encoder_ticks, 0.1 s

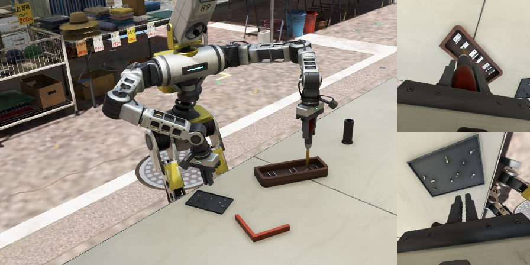R joints 92 40 -114 97 -83 61 115, 445 -150 61, -4 18 -98, -88 -47 -5, 8. L joints 99 41 -102 79 -82 85 52, 529 243 172, 0 0 -100, 25 -97 0, 35. Torso joints 379. Base. Camera 1668 -807 930, -80 41 -43, 48 87 -6
3099,2504,756,3153,1109,2737,3358,8,3169,2509,886,2943,1110,3014,2636,35,379,0,0,2048

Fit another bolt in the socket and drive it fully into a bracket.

3142,2488,698,3175,1087,2738,3621,9,3179,2510,887,2945,1115,3024,2637,25,372,0,0,2048
